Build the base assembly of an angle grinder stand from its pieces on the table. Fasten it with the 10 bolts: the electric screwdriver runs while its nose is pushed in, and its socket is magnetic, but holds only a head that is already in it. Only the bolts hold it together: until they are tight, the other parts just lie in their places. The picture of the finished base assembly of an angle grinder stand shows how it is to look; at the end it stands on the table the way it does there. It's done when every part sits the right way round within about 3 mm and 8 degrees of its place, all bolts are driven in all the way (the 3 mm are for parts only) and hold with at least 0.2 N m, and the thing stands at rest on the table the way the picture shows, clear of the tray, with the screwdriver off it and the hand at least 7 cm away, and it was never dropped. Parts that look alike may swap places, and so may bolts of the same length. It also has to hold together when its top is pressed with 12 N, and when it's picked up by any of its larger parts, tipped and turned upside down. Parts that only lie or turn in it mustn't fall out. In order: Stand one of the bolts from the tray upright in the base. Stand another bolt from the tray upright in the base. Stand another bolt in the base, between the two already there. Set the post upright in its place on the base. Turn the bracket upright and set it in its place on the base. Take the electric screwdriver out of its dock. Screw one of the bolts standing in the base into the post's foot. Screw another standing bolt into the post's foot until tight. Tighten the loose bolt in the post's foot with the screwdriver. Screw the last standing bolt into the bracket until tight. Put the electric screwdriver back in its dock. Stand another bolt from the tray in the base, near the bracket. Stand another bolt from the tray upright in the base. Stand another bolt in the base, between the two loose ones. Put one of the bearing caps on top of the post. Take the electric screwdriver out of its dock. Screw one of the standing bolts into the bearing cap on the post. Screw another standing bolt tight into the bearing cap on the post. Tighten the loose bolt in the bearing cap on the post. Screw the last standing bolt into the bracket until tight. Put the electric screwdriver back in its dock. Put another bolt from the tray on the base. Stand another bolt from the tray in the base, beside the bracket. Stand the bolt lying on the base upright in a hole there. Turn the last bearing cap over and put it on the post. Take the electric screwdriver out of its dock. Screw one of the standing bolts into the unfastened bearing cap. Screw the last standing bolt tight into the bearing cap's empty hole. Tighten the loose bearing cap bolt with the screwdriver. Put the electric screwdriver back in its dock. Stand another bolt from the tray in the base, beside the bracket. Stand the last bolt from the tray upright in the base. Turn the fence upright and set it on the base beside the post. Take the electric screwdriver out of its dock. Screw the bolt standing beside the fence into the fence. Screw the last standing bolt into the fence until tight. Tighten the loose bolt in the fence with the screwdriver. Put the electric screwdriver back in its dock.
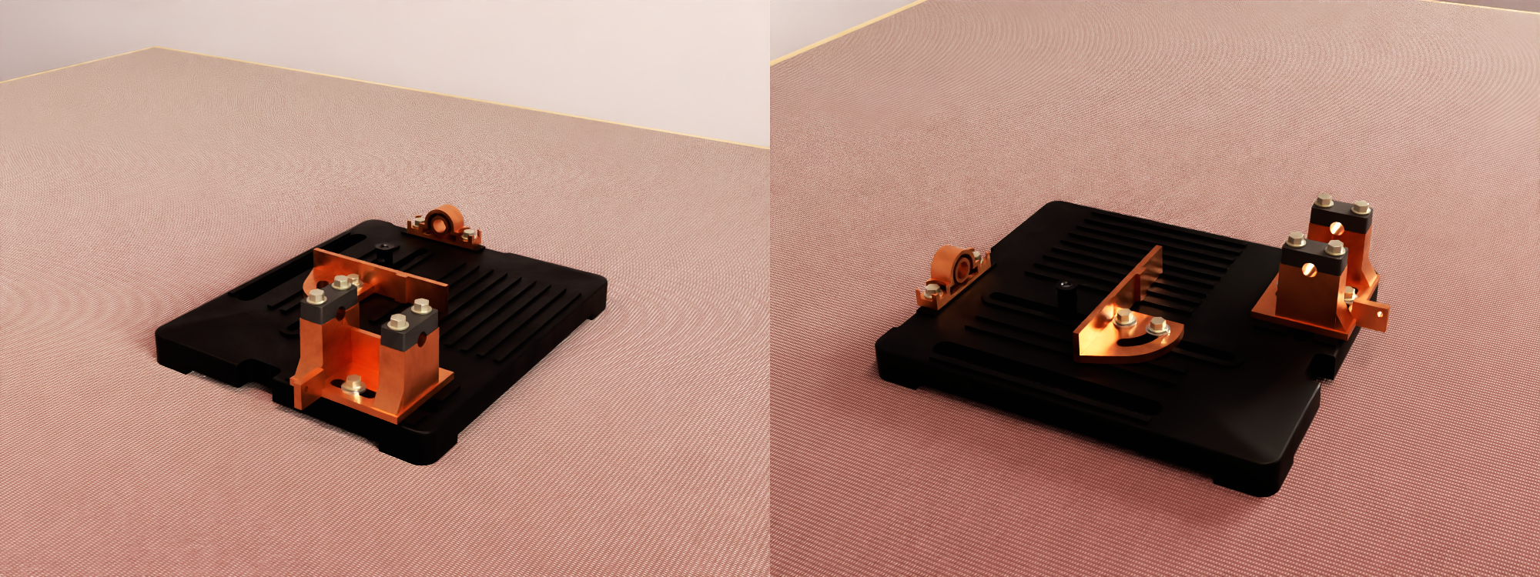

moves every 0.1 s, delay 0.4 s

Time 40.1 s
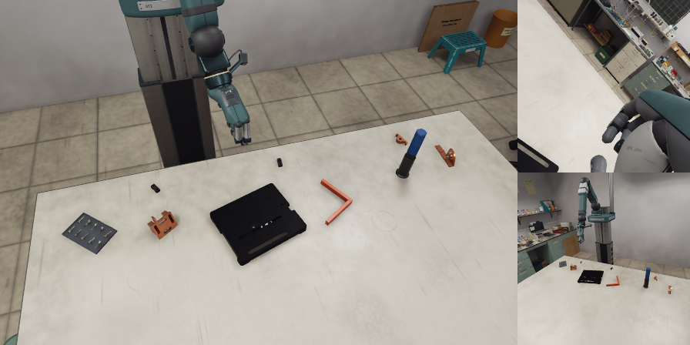C549 R487655417500600499544500410010t518529606i518564608m507543575e449528485

hold
hold
hold
hold
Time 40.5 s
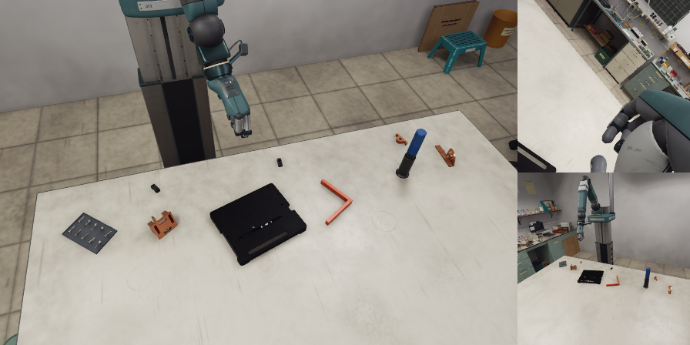C549 R487652417500600500545500410010t518529606i518564608m507543575e448527487

B500500502
R503500501 B500500508
R508500504500499500500 B500500516
R513500507500497500500 B500500524
R515500509500497500500 B500500530
R516499510500496500500 B500500537
R515499510500496500500 B500500544
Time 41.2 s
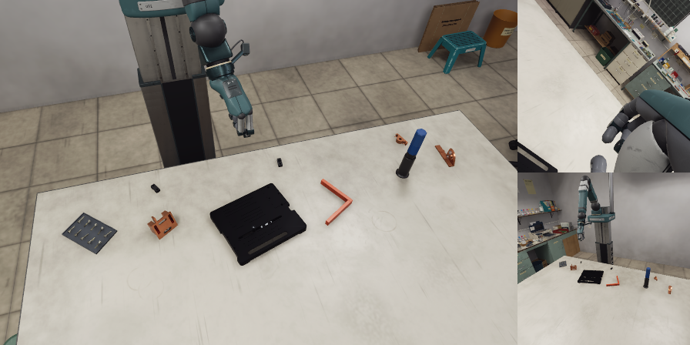C549 R493652420500600500548500412010t518529606i518564608m507543575e450527487

R515500511500496500500 B500500551
R515500512500497499500 B500500557
R514500512500497499500 B500500563
R512500512500497500500 B500500569
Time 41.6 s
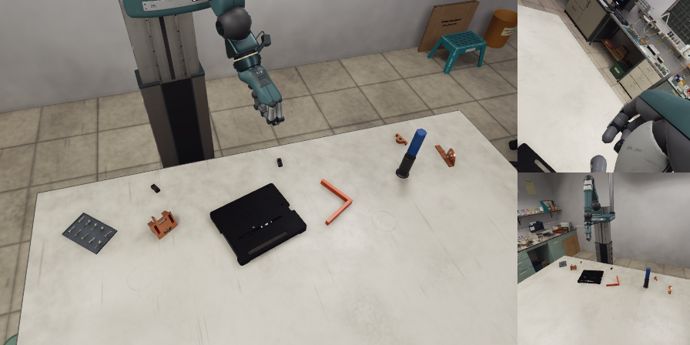C549 R510652432500600500560500420010t518529606i518564608m507543575e460527493

R509500511500497500500 B500500573
R508500511500498500500 B500500577
R507499510500498500500 B500500580
R506499509500498500500 B500500583
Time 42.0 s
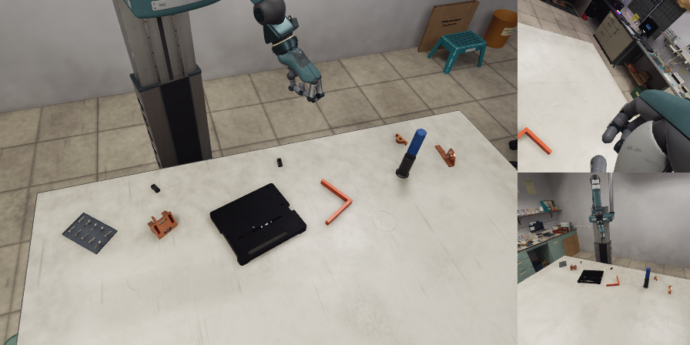C549 R535652455500600500576500435010t518529606i518564608m507543575e472527503

R504500508500498500500 B500500586
R503500508 B500500588
R502500507500499500500 B500500589
B500500589
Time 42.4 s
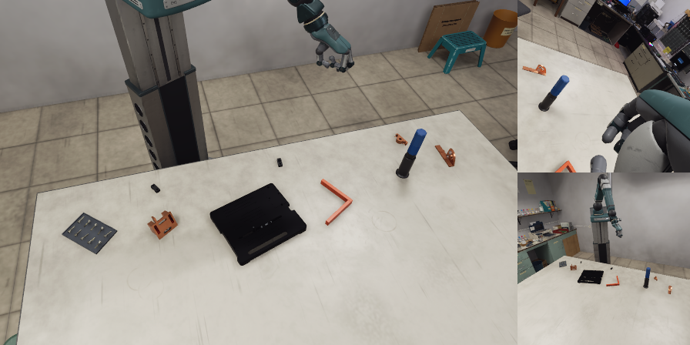C549 R557652489500600500590500457010t518529606i518564608m507543575e483527519

R500500503 B500500589
B500500589
R500500500 B500500587
R500500498 B500500585
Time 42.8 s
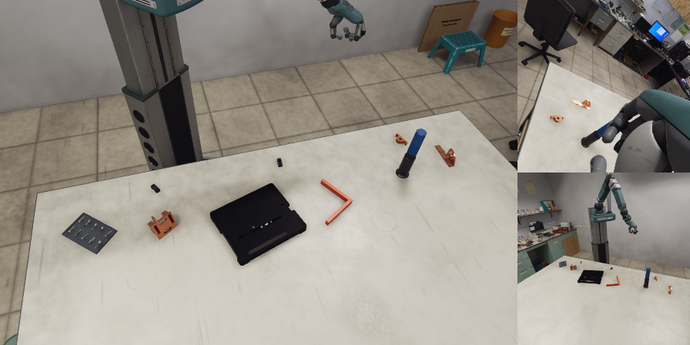C549 R570652529500600501598500483010t518529606i518564608m507543575e491527538

R500500496 B500500582
R500499494500501500500 B500500579
R501499492500502500500 B500500575
R501500491500502500500 B500500570
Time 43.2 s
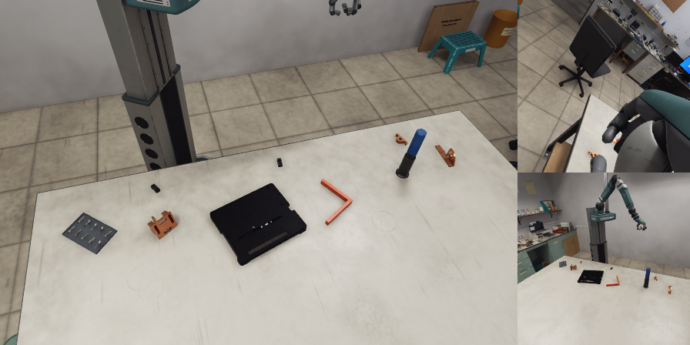C549 R572652567500600501600500508010t518529606i518564608m507543575e493527557

R502500489500502500500 B500500565
R503500488500502500500 B500500560
R504500487500503500500 B500500554
R505500486500503500500 B500500547
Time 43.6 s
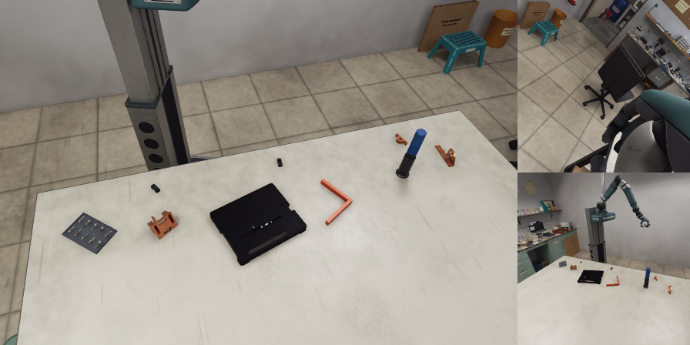C549 R566652598500600501596500527010t518529606i518564608m507543575e491527572

R506500484500503500500 B500500540
R507500483500503500500 B500500533
R507500483500503500500 B500500526
R508500483500503500500 B500500519
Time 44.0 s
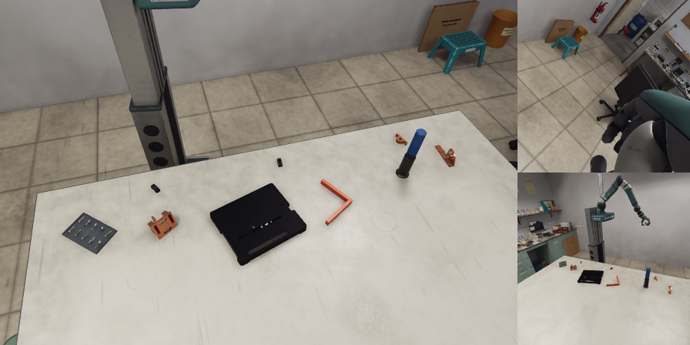C549 R559652617500600500592500539010t518529606i518564608m507543575e489527581

R508500483500504500500 B500500512
R508500482500504500500 B499500505
R507500483500503500500 B493500500
R506499486500502499500 B484500499
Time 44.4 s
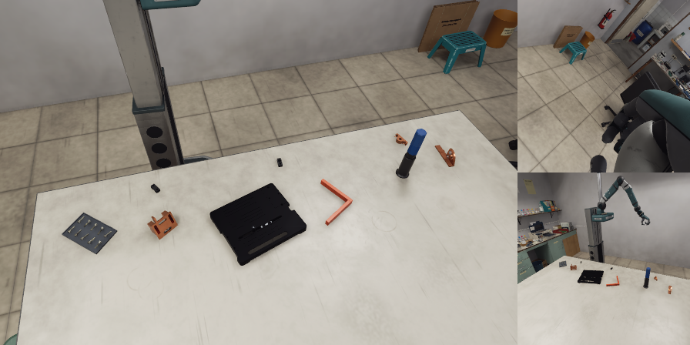C549 R558652620500600500591500542010t518529606i518564608m507543575e488527584

R502499490500502499500 B473500499
B463500500
B454500500
B446500500
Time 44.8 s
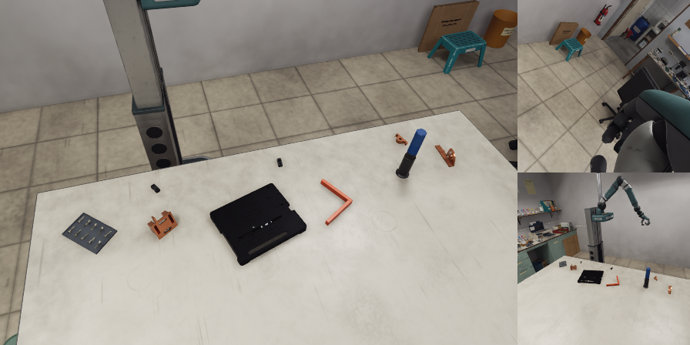C549 R557653614500600500593500538010t518529606i518564608m507543575e486527581

B439500500
B434500500
B431500500
R500499500 B428500500
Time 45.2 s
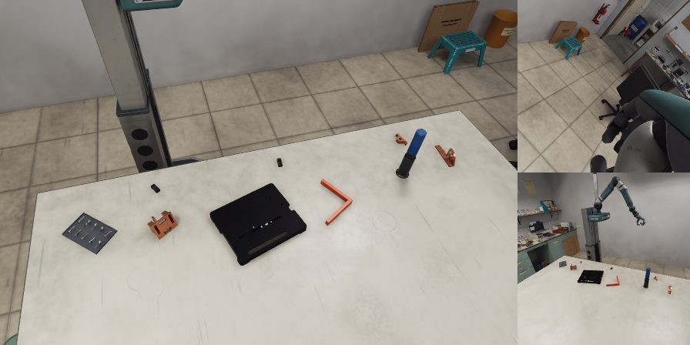C549 R537653610500600500593500537010t518529606i518564608m507543575e468527577

B427500501
B429500501
B432500501
B436500500
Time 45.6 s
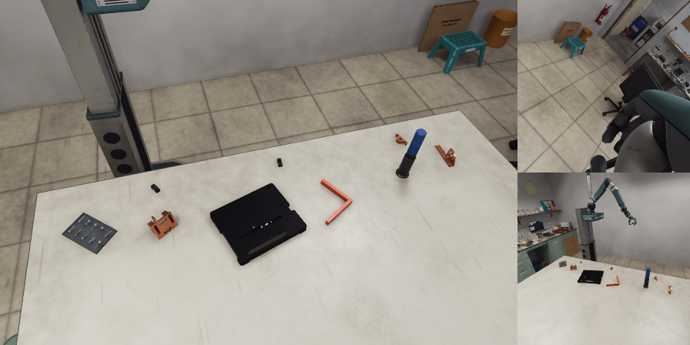C549 R509652604500600500593500537010t518529606i518564608m507543575e441527572

B442500500
B450500500
B458500500
B467500500
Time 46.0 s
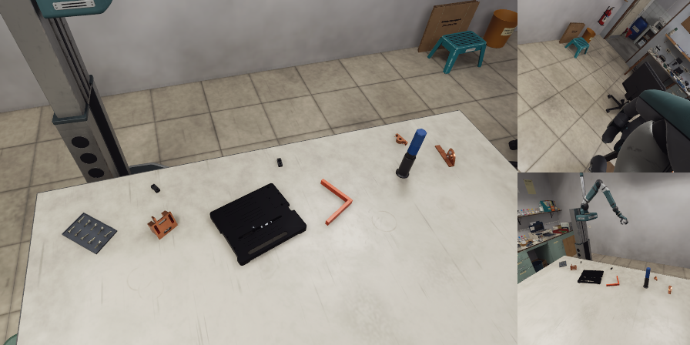C549 R485652600501600500593499537010t518529606i518564608m507543574e413527567

B477500500
B488500500
R502501499 B497500497
R504501495500501501500 B501500488
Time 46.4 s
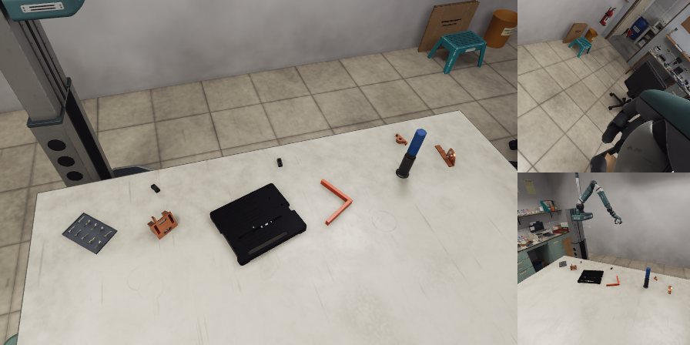C549 R467652597501600500593499537010t518529606i518564608m507543574e395527563

R507501487500503501500 B501500474
R509500477500505500500 B500500460
R508499470500505500500 B500500448
R508500469500506500500 B500500439
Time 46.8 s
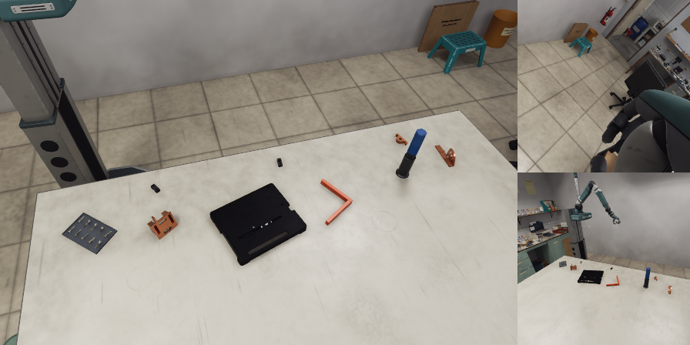C549 R465652594500600500593500536010t518529606i518564608m507543575e393527562

R507500472500505500500 B500500431
R504500476500504500500 B500500425
R501499479500504500500 B500500420
R499500483500503500500 B500500418
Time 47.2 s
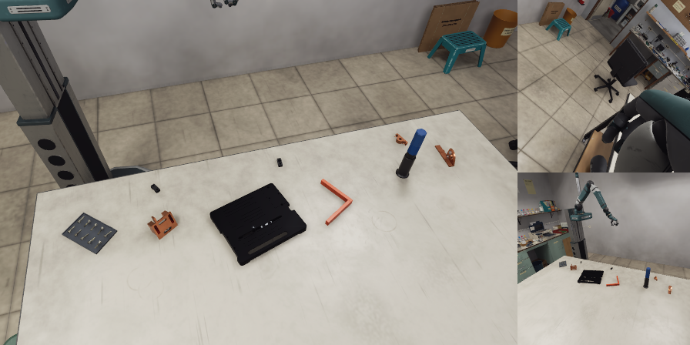C549 R473652563500600500599500515010t518529606i518564608m507543575e396527547

R499500488 B500500419
R500500496 B500500423
R501500502 B500500428
R501500508500498500500 B500500435
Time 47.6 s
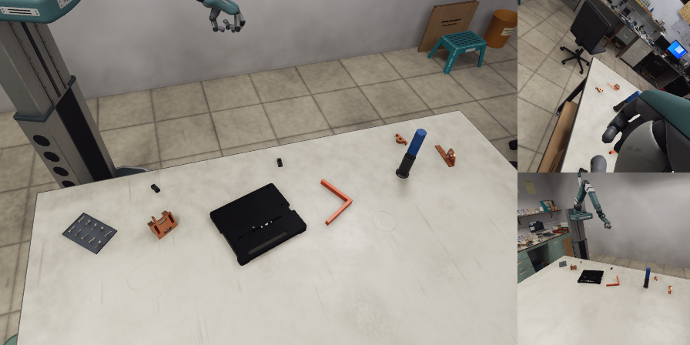C549 R475652520500600500599500487010t518529606i518564608m507543575e396527527

R503500513500497500500 B500500444
R506500519500496499500 B500500456
R508500524500495499500 B500500468
R509500528500495500500 B500500481
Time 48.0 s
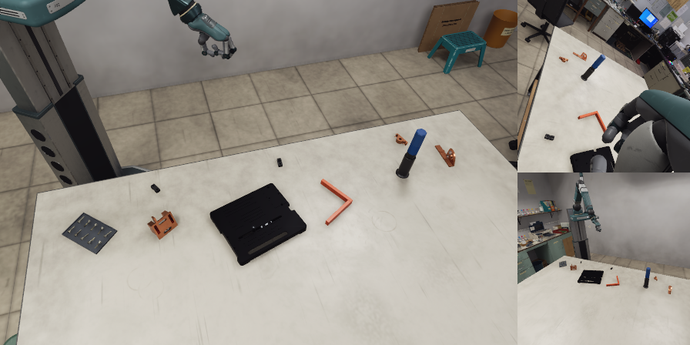C549 R468652489500600500595500468010t518529606i518564608m507543575e392527511

R510499530500494500500
R510499529500494500500
R508500523500496500500
R505500515501498500500
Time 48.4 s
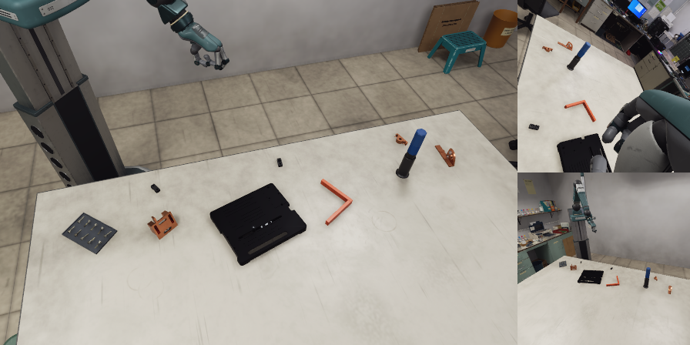C549 R466652483500600500593500464010t518529606i518564608m507543575e391527508

R502500507500499500500
R501500503500499500500
R500500501
hold
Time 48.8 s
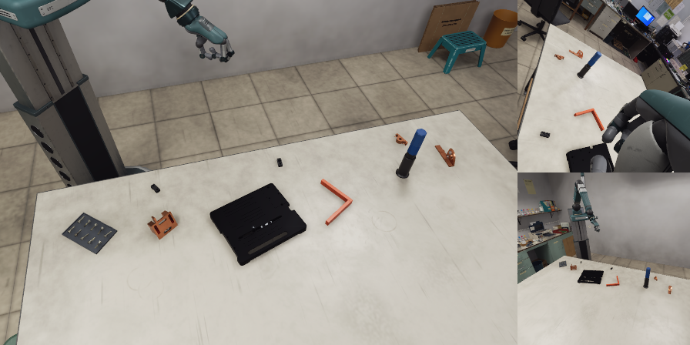C549 R469652492500600500595500470010t518529606i518564608m507543575e392527512

hold
hold
hold
hold
hold
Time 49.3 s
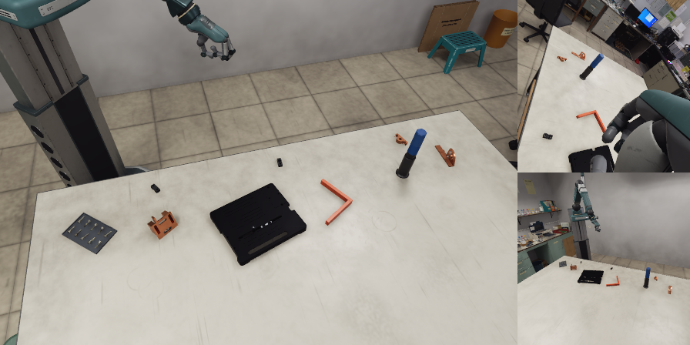C549 R469652493500600500596500471010t518529606i518564608m507543574e393527512

R500501500
R500504500
R500508500e500508500
R500511500e498512500
R500514500e498516501
R500517500e499518500
R500522500e500522500
R500525500e500525500
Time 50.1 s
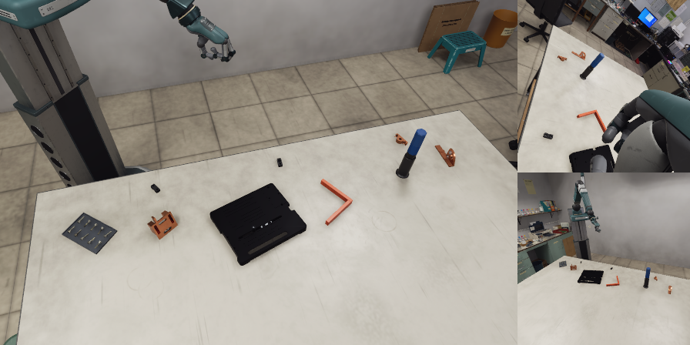C549 R469655493500600500596500471010t518529606i518564608m507543575e393530512

R500527500e499527500
R500530500e499530500
R500532499e498534500
R500535499e497537501
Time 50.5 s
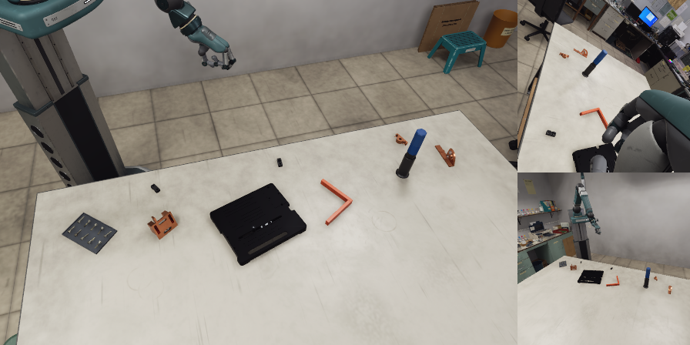C549 R469663493500600500596500471010t518529606i518564608m507543574e393539512

R499537500e495541502
R499539500e492544503
R500540500e489548503
R500541500e486551504
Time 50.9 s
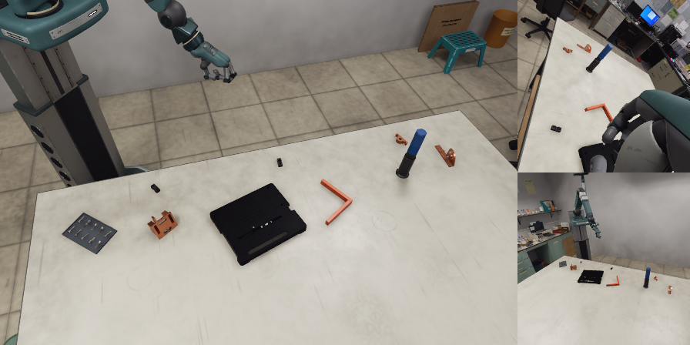C549 R469675493500600500596500471010t518529606i518564608m507543575e395551512

R500541500e482553506
R500541500e478556507
R500541500e475558508
R500540500e471559509
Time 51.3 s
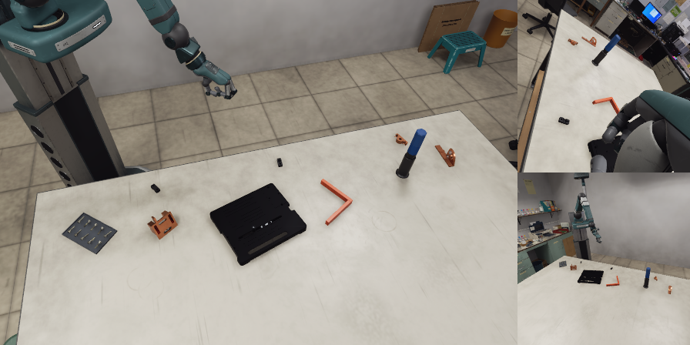C549 R469691493500600500596500471010t518529606i518564608m507543574e398565511

R500540500e467560510
R500538499e464561511
R500537500e461561512
R500535500e458560513
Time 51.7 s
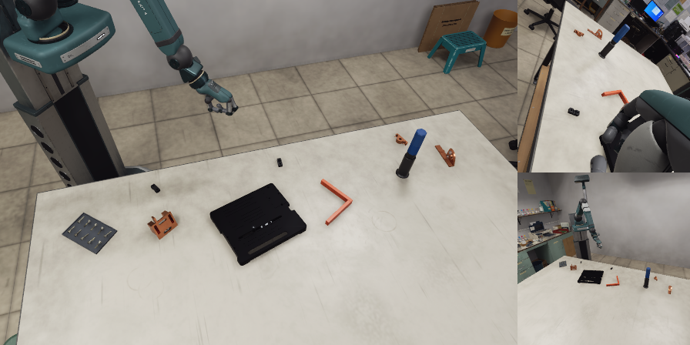C549 R469709493500600500596500471010t518529606i518564608m507543575e401580510

R500533500e456559513
R500529500e454557514
R500527500e452555514
R500524500e452553514
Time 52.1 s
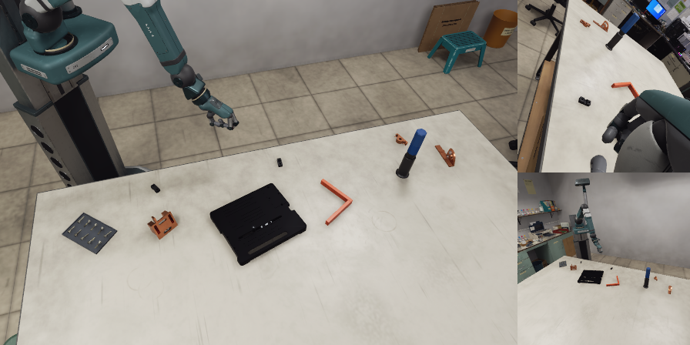C549 R469724493500600500596500471010t518529606i518564608m507543574e404594509

R500521500e451550514
R500517500e451546514
R499514500e452543514
R500510500e454538514
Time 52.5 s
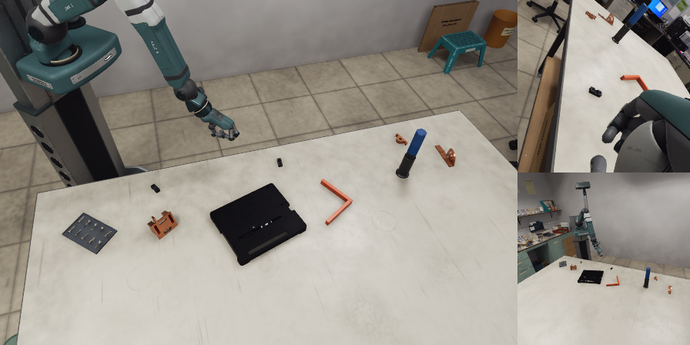C549 R469736493500600500596500471010t518529606i518564608m507543575e405605509

R500506499e456533513
R500503500e459529512
Re462524511
R500500500e467521510
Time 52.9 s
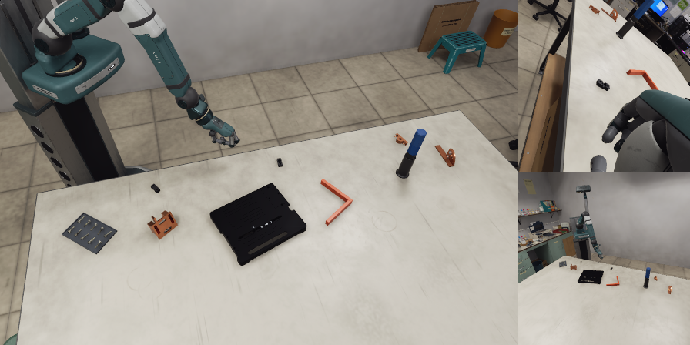C549 R469743493500600500596500471010t518529606i518564608m507543575e403612509

Re470520509
Re472519508
Re475517508
Re475518508
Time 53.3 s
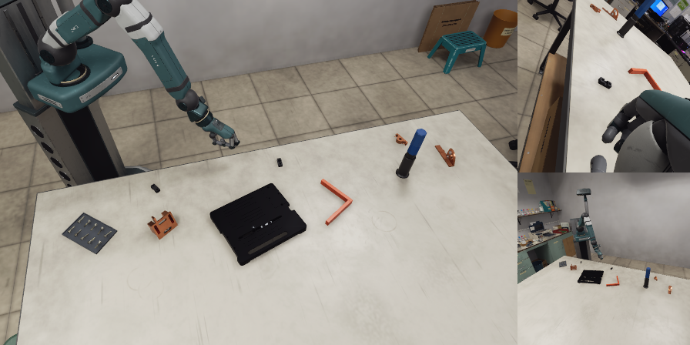C549 R469744493500600500596500471010t518529606i518564608m507543574e400614510

Re477516507
hold
hold
hold
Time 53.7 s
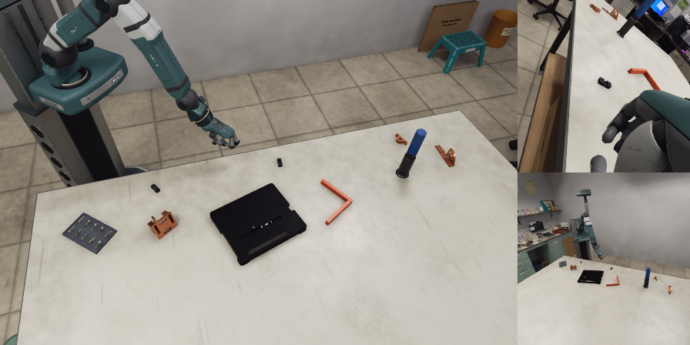C549 R469744493500600500596500471010t518529606i518564608m507543575e398616511

hold
hold
hold
hold
hold
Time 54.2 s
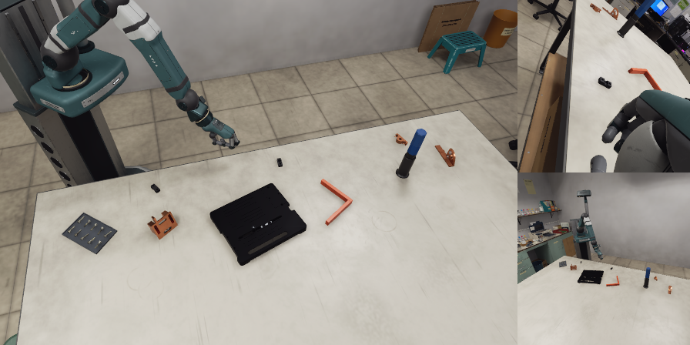C549 R469744493500600500596500471010t518529606i518564608m507543575e398615511

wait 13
R500499500
R500496499
R498491496500501500500
R495488488500502500500
R492487479499504500500
R486490468499506500500
R481494459499508500500
R478497454499509500500
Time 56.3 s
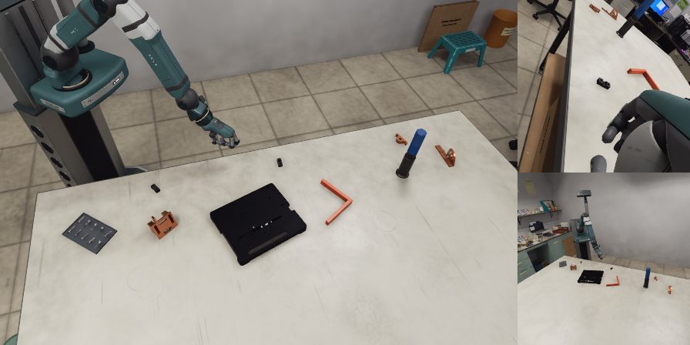C549 R469742492500600500595500470010t518529606i518564608m507543575e396613510

R476499452499509501500
R474500453498509501500
R472500454498509501500
R469500456498509500500
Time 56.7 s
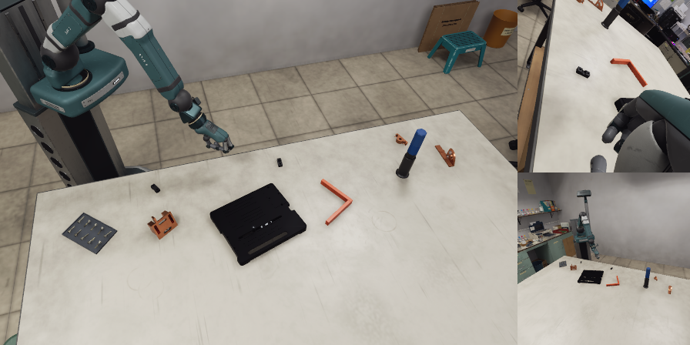C549 R462738476500600499592499460010t518529606i518564608m507543575e391611504

R467500458498509500500
R466500459499509501500
R464500459499509501500
R463500460498509501500
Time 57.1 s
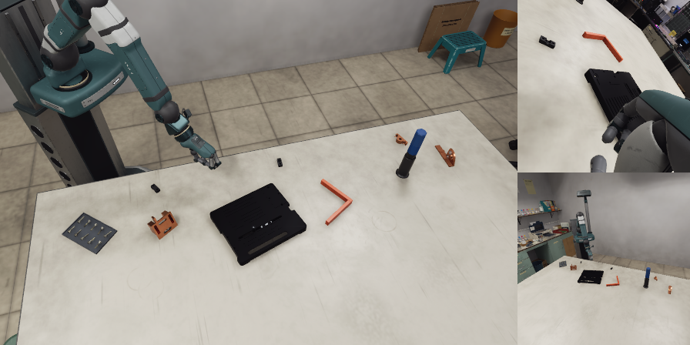C549 R452738460499600497586499450010t518529606i518564608m507543575e386610496

R462500462498509501500
R461500464499509501500
R460500466499509501500
R458500468499509501500
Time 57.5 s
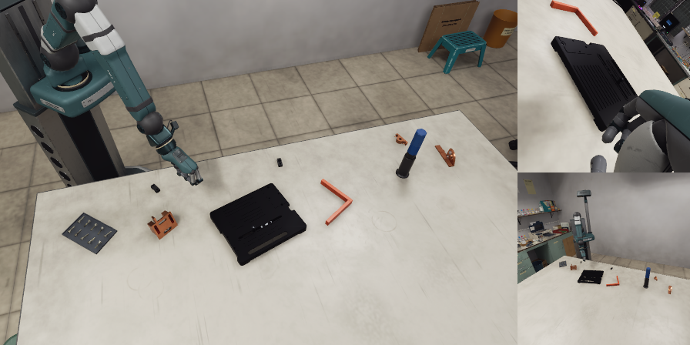C549 R438738443498600495579499439010t518529606i518564608m507543575e380610489

R457499470499509501500
R455499472499509501500
R455499474498509501500
R453499475498509501500
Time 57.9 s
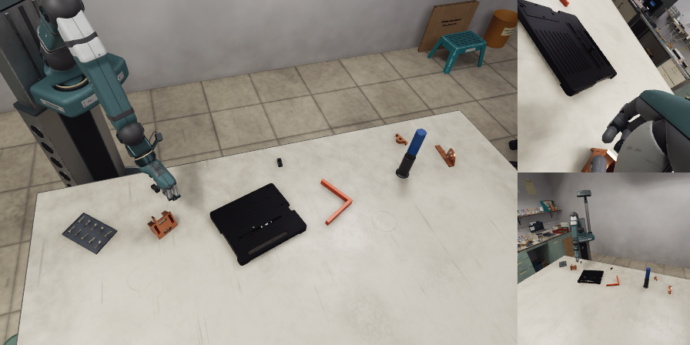C549 R421738428496600494570498428010t518529606i518564608m507543575e372609483

R452499477499509501500
R451500478499509501500
R451501480499509501500
R452501482499509501500
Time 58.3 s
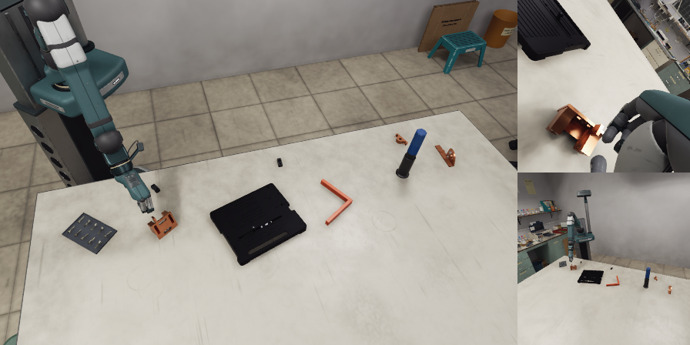C549 R405738419495600493561498421010t518529606i518564608m507543575e364608479

R452500484499509501500
R452500487499509501500
R454502490500508501500
R459509492500507502500
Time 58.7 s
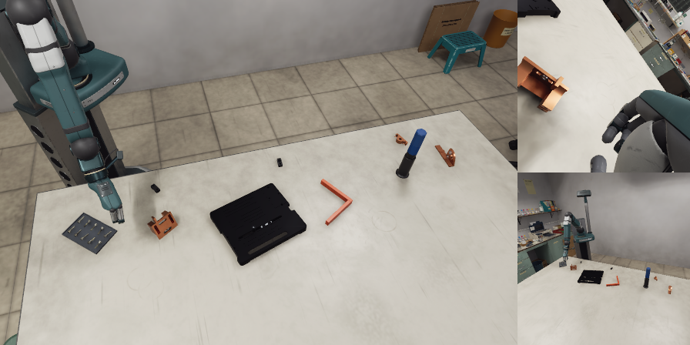C549 R386738411492599493550497413010t518529606i518564608m507543575e356608475

R467517494500506501500
R479525497
R489528499499502500500
R495524500
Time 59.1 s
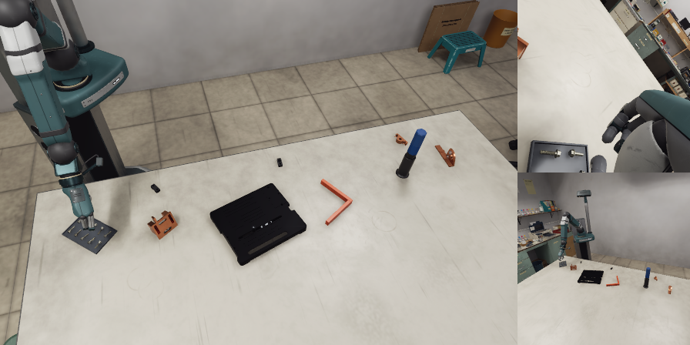C549 R368738406490599493539497408010t518529606i518564608m507543574e348608472

R497517500
R498509500
hold
hold
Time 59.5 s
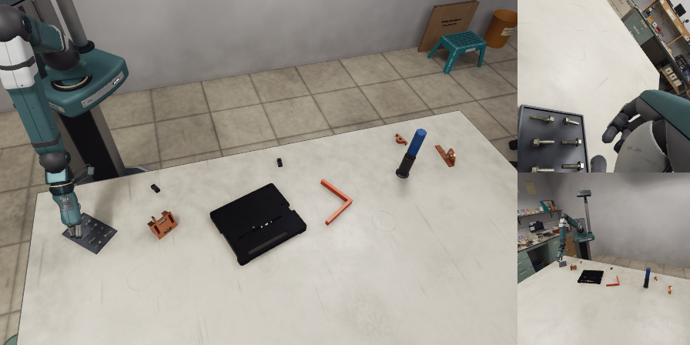C549 R360749405489599493534497406010t518529606i518564608m507543575e347615465

hold
hold
hold
hold
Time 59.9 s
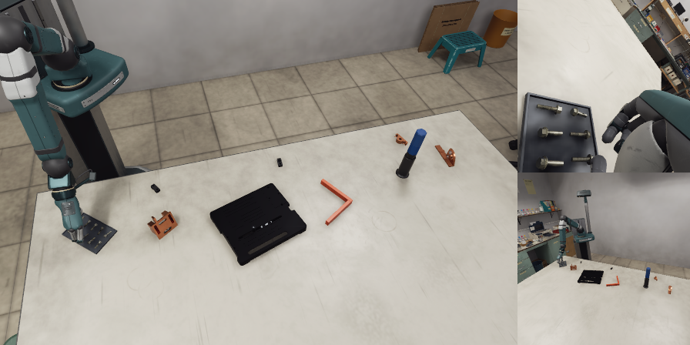C549 R360752405489599493534497406010t518529606i518564608m507543575e347617464

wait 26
R499504501499498502500
R498510502498496503500
R498514502497495503500
R499515501498497502500
R500512500499498501500
R500508500
R500504500
hold
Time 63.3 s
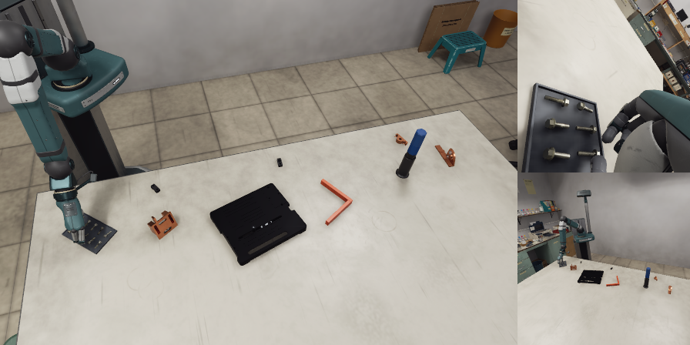C549 R359756405486598489539496408010t518529606i518564608m507543574e347621461

hold
Rt500499500
hold
hold
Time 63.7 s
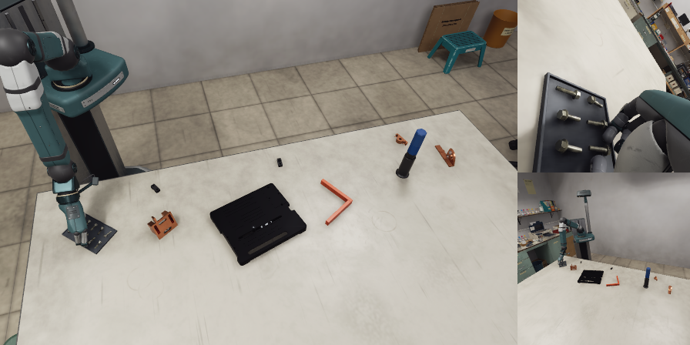C549 R359759405485598489540495408010t518529606i518564608m507543575e348623460

hold
Rt500504500i500495500
Rt500505500
Ri500495500
